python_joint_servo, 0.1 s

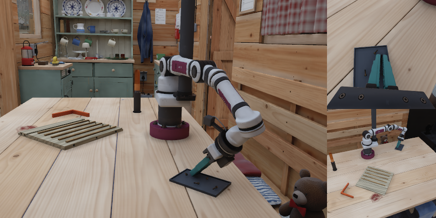R joints -102 83 34 -62 127 -67, -18 420 778, 39 -54 -74, -81 -58 0, 6. Camera 188 1221 1149, -13 -97 -22, -99 12 2
arm.servo_j([-1.775, 1.441, 0.602, -1.077, 2.223, -1.170])
arm.gripper.move(0.006)

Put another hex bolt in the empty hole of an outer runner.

arm.servo_j([-1.747, 1.382, 0.691, -1.018, 2.152, -1.136])
arm.gripper.move(0.000)
